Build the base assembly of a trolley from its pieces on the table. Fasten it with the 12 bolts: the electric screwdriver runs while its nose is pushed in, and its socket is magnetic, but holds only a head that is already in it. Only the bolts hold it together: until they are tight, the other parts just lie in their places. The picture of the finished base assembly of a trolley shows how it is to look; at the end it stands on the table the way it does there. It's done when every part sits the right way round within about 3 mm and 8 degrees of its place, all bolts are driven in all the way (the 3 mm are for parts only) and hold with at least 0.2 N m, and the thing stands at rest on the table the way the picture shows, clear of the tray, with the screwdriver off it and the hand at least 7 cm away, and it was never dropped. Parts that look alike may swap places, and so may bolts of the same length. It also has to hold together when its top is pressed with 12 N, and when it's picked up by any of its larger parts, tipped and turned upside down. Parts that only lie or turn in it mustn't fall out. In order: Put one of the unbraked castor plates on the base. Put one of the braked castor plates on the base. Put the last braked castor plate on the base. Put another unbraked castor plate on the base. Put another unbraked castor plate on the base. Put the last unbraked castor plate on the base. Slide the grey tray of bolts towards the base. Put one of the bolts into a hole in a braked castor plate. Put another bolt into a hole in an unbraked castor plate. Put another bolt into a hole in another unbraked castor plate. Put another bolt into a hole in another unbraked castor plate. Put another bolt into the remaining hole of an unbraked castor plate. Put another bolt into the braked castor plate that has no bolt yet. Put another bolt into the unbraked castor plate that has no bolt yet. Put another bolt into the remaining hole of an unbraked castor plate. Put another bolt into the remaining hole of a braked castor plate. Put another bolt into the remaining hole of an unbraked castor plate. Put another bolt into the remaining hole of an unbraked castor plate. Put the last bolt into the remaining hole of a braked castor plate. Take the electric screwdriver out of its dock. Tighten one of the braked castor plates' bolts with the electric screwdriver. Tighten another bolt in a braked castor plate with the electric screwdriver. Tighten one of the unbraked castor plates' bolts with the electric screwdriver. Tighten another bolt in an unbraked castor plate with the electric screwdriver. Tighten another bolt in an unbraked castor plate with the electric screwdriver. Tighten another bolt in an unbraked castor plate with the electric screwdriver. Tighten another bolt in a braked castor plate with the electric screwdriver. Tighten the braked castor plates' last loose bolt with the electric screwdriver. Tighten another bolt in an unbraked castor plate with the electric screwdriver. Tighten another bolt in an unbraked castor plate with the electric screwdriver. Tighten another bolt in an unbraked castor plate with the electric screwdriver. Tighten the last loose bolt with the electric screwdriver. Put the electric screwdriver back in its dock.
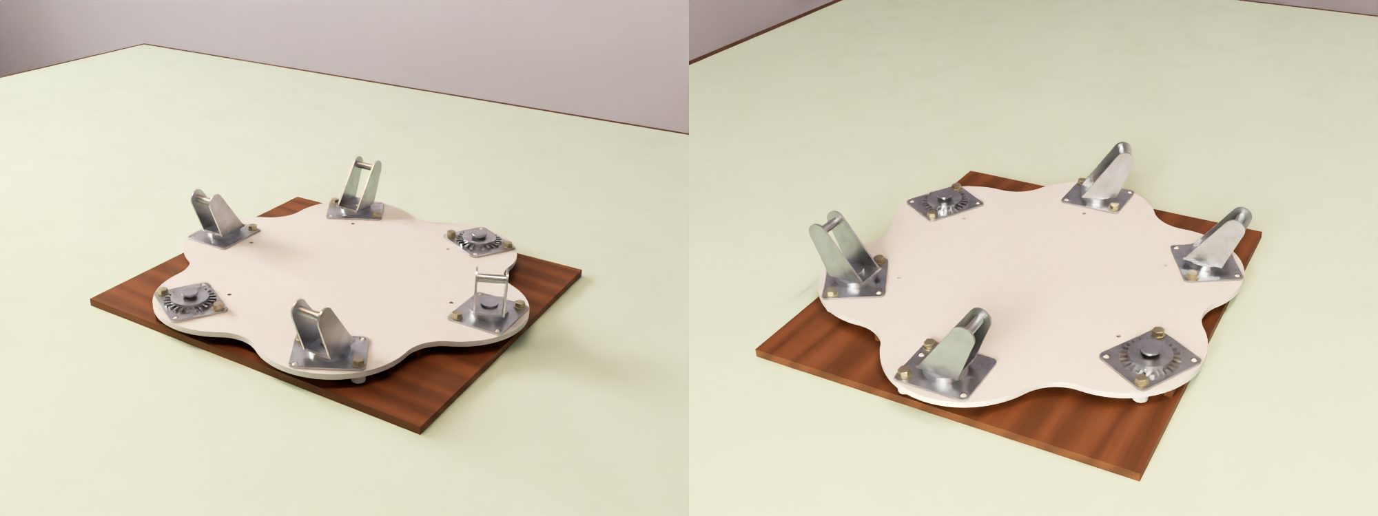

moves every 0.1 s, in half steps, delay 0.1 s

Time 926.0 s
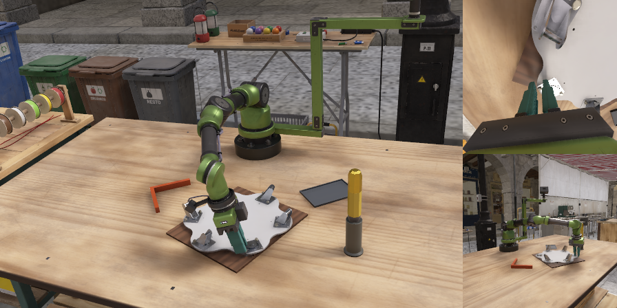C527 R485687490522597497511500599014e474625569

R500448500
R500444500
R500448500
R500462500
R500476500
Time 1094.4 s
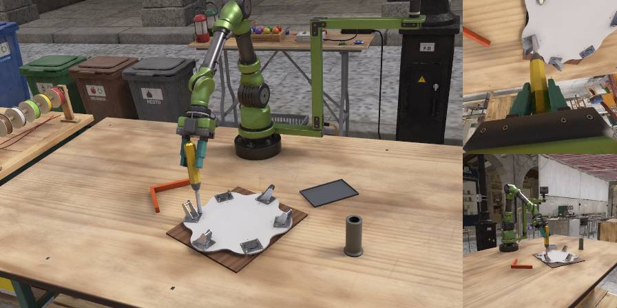C527 R455651535479582446593500464034e496565627

hold
R499508502
hold
R499510502
hold
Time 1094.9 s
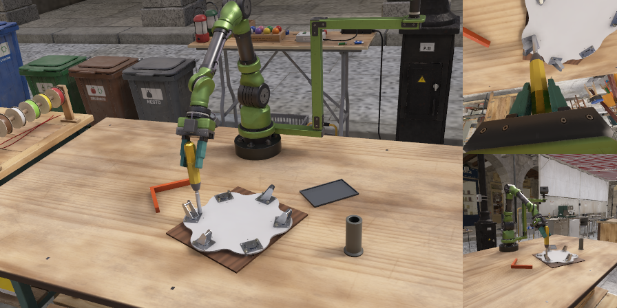C527 R455651535480581446593500465034e496565627

hold
hold
hold
hold
R500510500
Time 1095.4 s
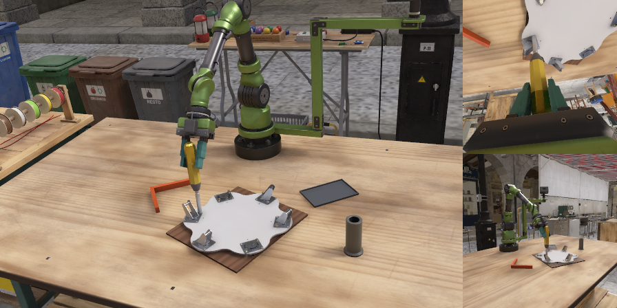C527 R455651535480581446594500465034e496565627

hold
hold
hold
hold
R497508501
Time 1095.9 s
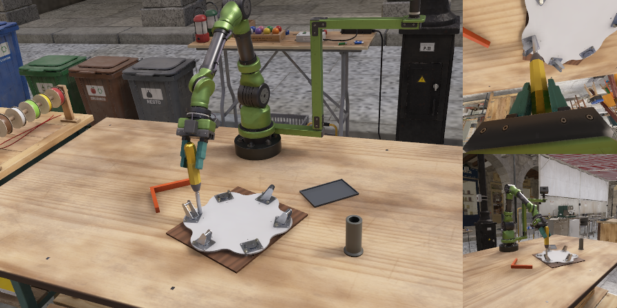C527 R455652535479581446593500464034e496565627

hold
R499510502
hold
hold
hold
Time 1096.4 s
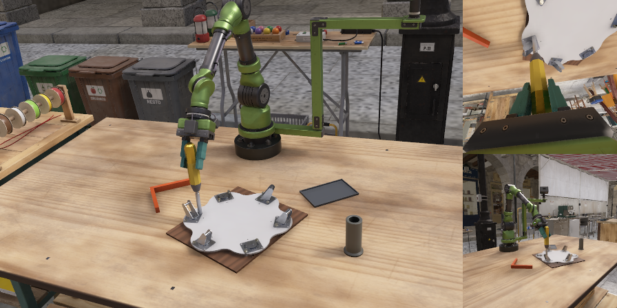C527 R455652535480581446594500465034e496565626

hold
hold
hold
hold
hold
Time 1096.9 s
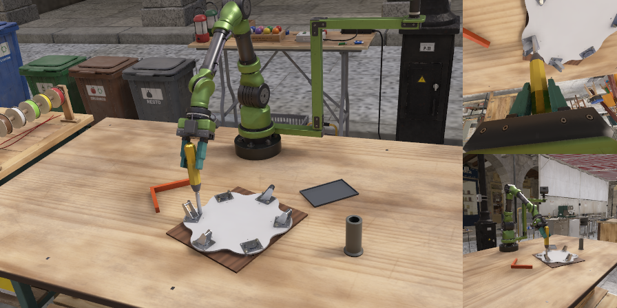C527 R455652535480581446594500465034e496565627

hold
hold
hold
hold
hold
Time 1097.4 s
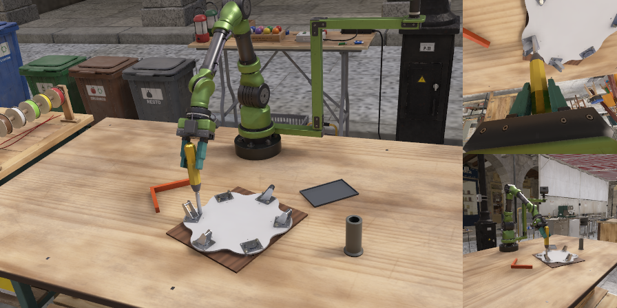C527 R455652535480581446594500465034e496565627

hold
hold
hold
hold
hold
hold
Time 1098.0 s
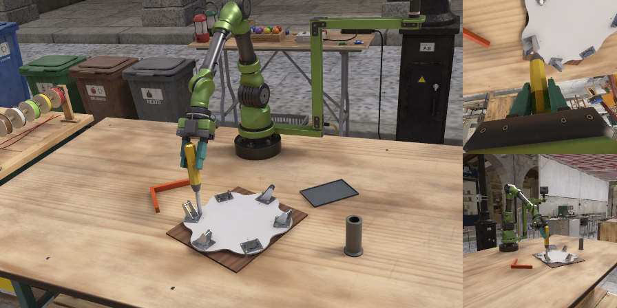C527 R455652535479581446594500465034e496565627

hold
hold
hold
hold
hold
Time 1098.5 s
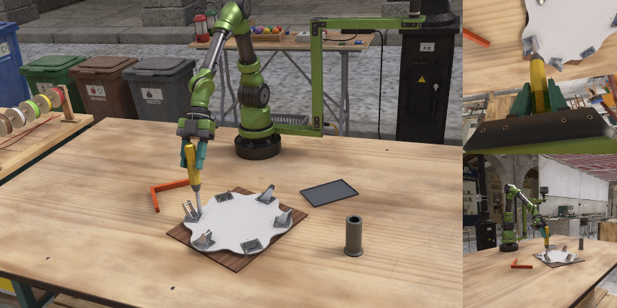C527 R455652535479581446594500465034e496565626

hold
hold
hold
hold
hold
